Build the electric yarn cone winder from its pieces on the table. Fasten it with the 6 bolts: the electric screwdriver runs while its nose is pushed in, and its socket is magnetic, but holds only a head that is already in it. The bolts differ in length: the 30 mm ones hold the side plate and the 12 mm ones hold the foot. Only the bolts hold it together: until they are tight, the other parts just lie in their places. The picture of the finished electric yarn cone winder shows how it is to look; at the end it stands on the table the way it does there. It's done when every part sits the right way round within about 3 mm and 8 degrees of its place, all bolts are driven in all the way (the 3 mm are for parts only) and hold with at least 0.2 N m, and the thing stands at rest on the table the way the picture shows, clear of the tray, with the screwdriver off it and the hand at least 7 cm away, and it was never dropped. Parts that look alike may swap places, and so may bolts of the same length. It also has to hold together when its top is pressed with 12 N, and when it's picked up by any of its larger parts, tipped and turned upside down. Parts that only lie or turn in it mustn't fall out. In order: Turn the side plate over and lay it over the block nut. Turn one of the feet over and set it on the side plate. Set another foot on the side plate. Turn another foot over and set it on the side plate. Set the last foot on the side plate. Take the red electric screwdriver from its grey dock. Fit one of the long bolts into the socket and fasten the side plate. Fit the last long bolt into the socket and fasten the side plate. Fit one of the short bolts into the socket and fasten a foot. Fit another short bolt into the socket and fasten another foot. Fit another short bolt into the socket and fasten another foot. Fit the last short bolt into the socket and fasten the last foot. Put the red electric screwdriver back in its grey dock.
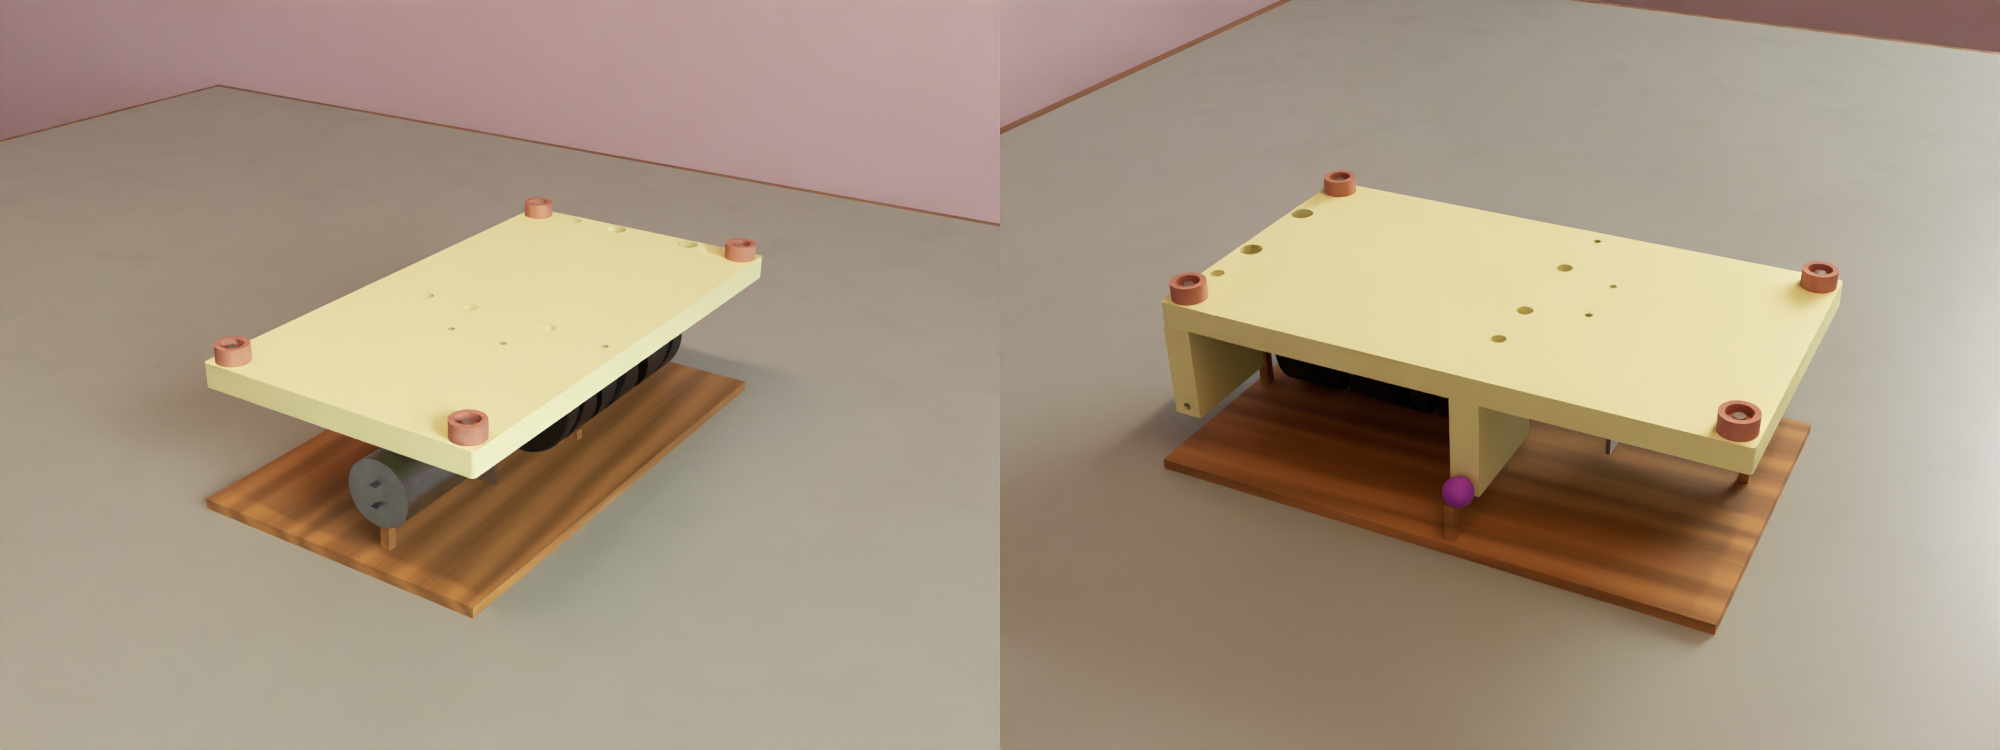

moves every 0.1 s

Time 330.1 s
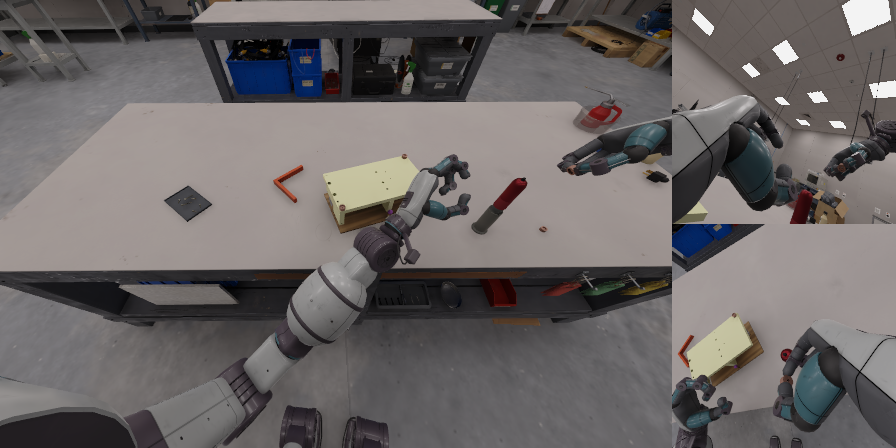C554 R617578344419554478521563575003t524542633i527574635m509555579e667547221 L575590346598497519516569429016t524467633i526416635m509446593e445654251 E508554

R470492494495506507500 L542495488503498473500
R481501495 L543494488503498474500
R490505498 L544492488503498474500e542489525
L544490490503498476500e543484535
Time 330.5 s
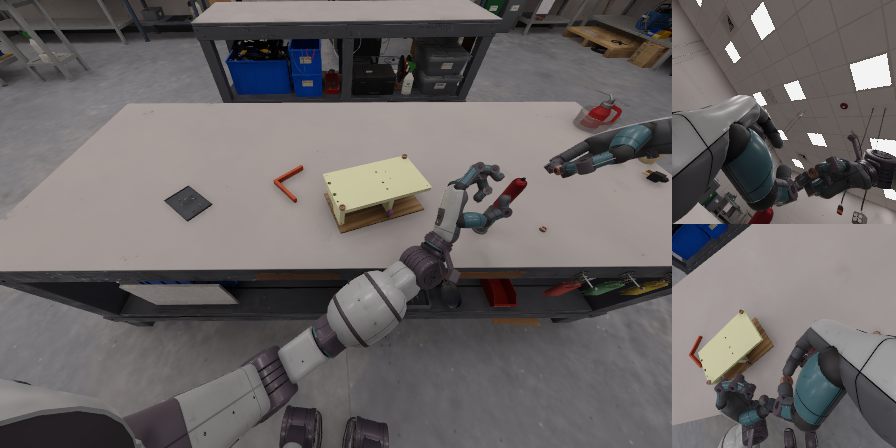C554 R609577342416550480521566572003t524542633i527574635m509555579e667547220 L591585341590461521542561433016t524467633i526416635m509446593e459651257 E508554

L540487496502499483500e537481539
L536484502501500491500e530481537
L527485505e520484529
L519489504e512489519
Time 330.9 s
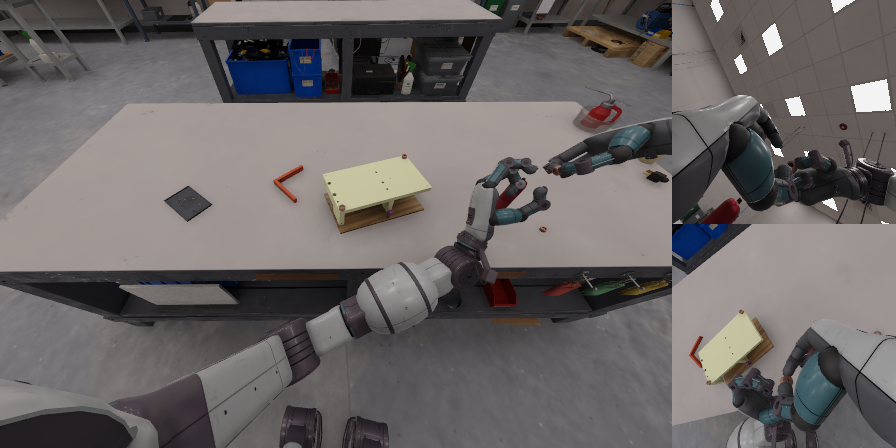C554 R609577342416549480521566572003t524542633i527574635m509555579e667547220 L604579342584450521550556434016t524467633i526417635m509446593e471644271 E508554

L510494502
hold
hold
hold
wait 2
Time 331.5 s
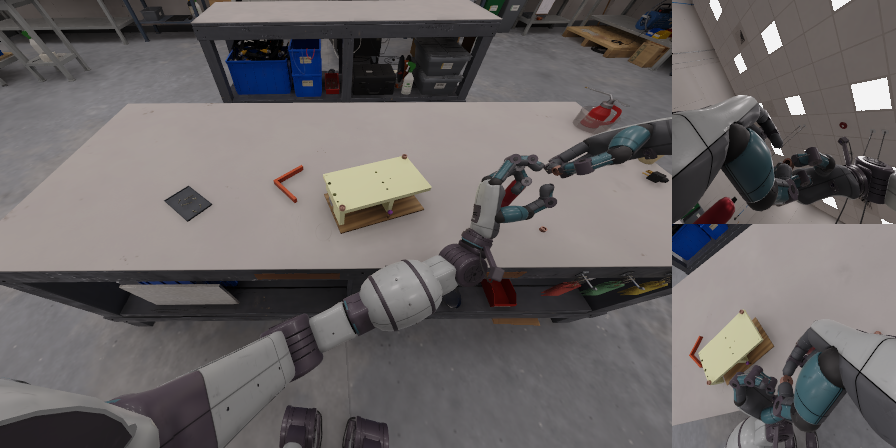C554 R609577342416549480521566572003t524542633i527574635m509555579e667547220 L606578342585451521549556434016t524467633i526417635m509446593e473643274 E508554

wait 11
L502499501500500501500e499499504
L505498502499500503500e499497508
L508496503499500503500
L510496503500500503500e503494511
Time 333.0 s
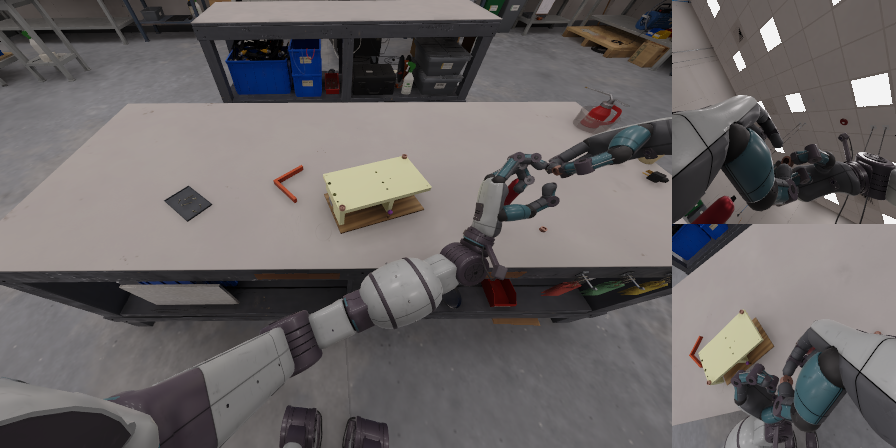C554 R609577342416549480521566572003t524542633i527574635m509555579e667547220 L608578343586453521548557433016t524467633i526416635m509446593e473642276 E508554

L510496503e504493512
L509496503500500501500e503493513
L507496501
hold
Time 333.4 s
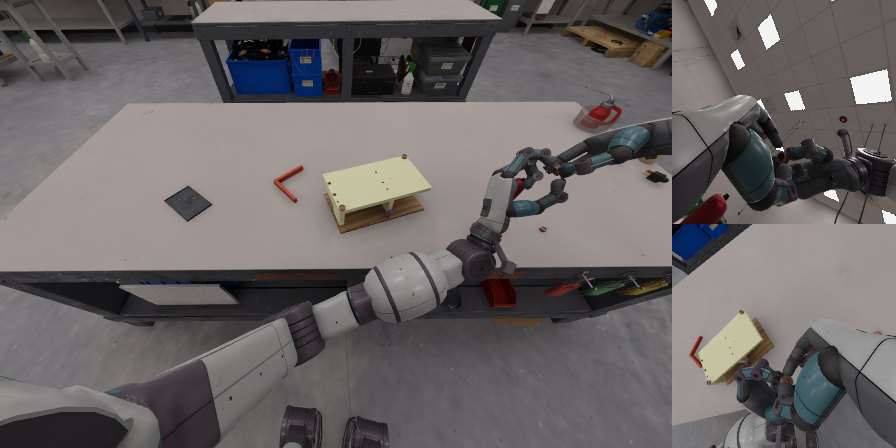C554 R609577342416549480521566572003t524542633i527574635m509555579e667547220 L611576343587454521547558433016t524467633i526416635m509446593e475639280 E508554

hold
hold
Lt500496500i500504500
Lt500493500i501507500
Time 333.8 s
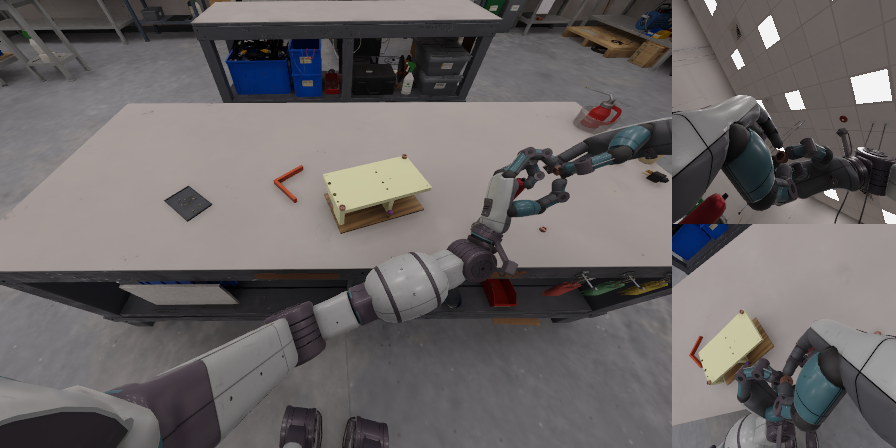C554 R609577342416549480521566572003t524542633i527574635m509555579e667547220 L612576343587455521547558433013t524466633i526418635m509446593e475639280 E508554

Lt500490500i501510500
Lt500501500i500501500
Lt500500499i500501499m500500498
Lt500500498i500501498m500501496
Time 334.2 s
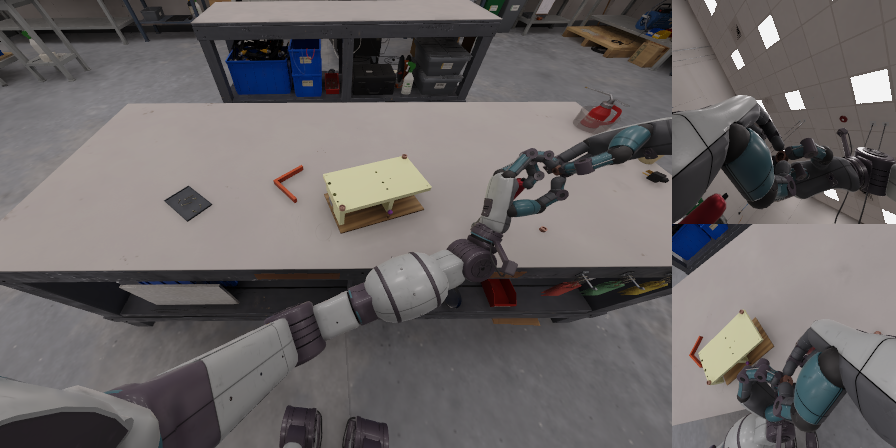C554 R609577342416549480521566572003t524542633i527574635m509555579e667547220 L612576343587455521547558433007t524462633i526423635m509446592e475639280 E508554

Lt501497499i501503499
Lt501497499i501503499m500500496
Lt500497500i500503500m500500496
Lm500500496
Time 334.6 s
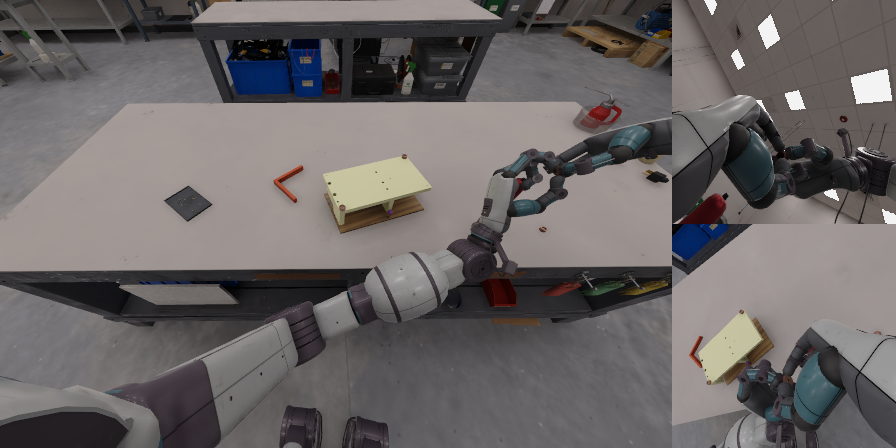C554 R609577342416549480521566572003t524542633i527574635m509555579e667547220 L612576344587455521547558433003t524459632i527425635m509446586e475639280 E508554

Li500503500m500500496
Lt500497500i500504499m500500496
Lt501497499m500500496
Lt501496499i501504498m500500496
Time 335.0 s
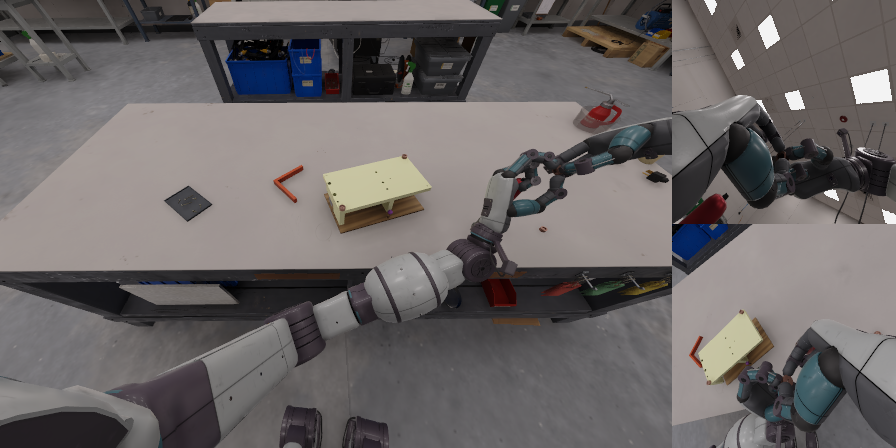C554 R609577342415549480521566572003t524542633i527574635m509555579e667547220 L612576343587455521547558433003t524459633i527426635m509446581e475640280 E508554

Lm500499497
hold
Lm500498499
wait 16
Rt500504499i500496499
Rt500502499i500498499 Li500505498
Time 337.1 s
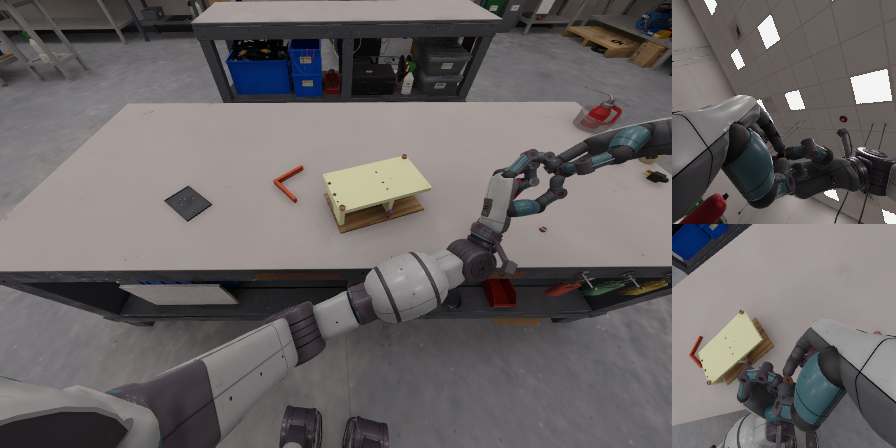C554 R609577342415549480521566572003t524542633i527574635m509555579e667547220 L612576343587455521547558433004t524459633i527426635m509444579e475639280 E508554

Rt500499500i500501500
Li501505498
Ri500501500
Rt500498500i500502500
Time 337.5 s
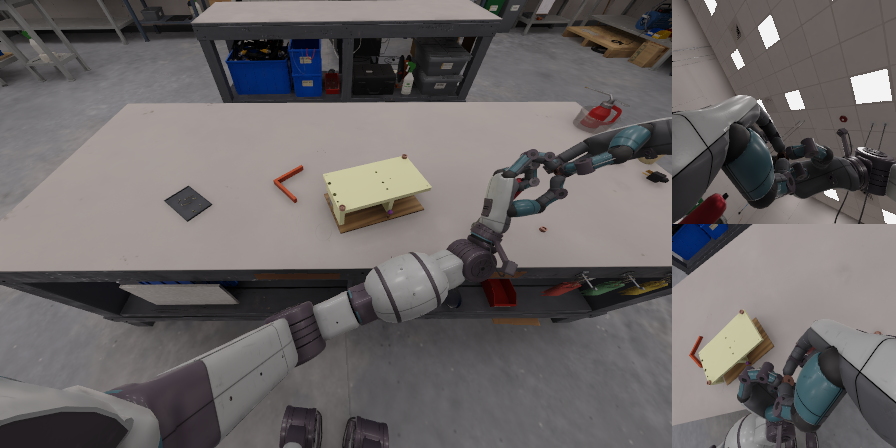C554 R609577342415549480521566572004t524541633i527575635m509555579e667547220 L612576343587455521547558433004t524459633i527426635m509444579e475639280 E508554

Rt500497500i500503500 Lt500496498
Rt500494500i499506500m500499503
Rt500493501i499507500m500500507
Rt500495500m500498509
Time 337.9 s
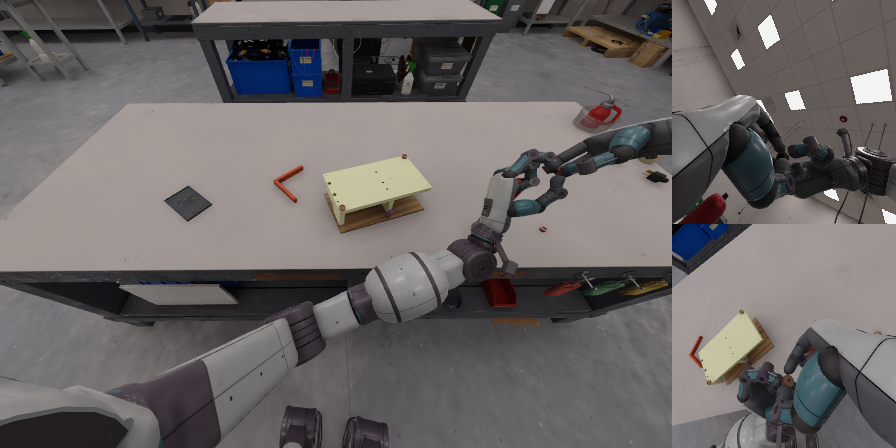C554 R609577342416549480521566572012t524535633i526581635m509555582e667547220 L612576343587455521547558433004t524459633i527426635m509444579e475639280 E508554

Rm500499509
Rm500500507
hold
hold
